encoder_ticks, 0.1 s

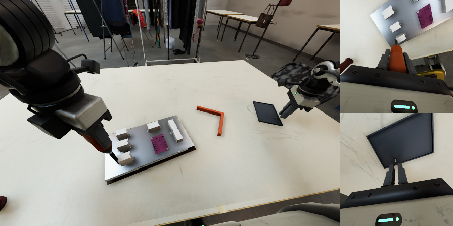R joints 67 81 -72 72 -92 85 -66, 395 -578 37, 0 0 -100, 84 -54 0, 10. L joints 107 45 -83 134 -68 95 -118, 278 131 185, 0 0 -100, -49 -87 0, 34. Torso joints 299. Base. Head -8 46. Camera 120 -12 413, 69 -10 -72, -15 -99 0
2812,2964,1233,2866,1001,3015,1292,10,3263,2557,1107,3571,1276,3131,706,34,299,0,0,2048,1953,2572

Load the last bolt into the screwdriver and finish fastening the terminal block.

2812,2965,1233,2866,1001,3015,1292,10,3263,2557,1107,3573,1277,3130,708,0,300,0,0,2048,1953,2572
